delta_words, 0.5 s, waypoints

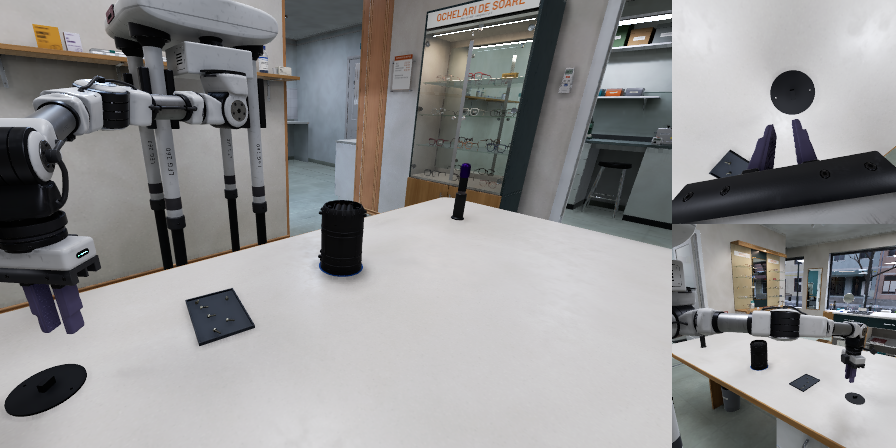R -368 282 360, 0 100 1, -100 0 4, 23. Base. Camera 377, 1 34 94, 100 -3 0

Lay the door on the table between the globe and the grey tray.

R left 25 down 45 near 23 tipaway 0 close 3
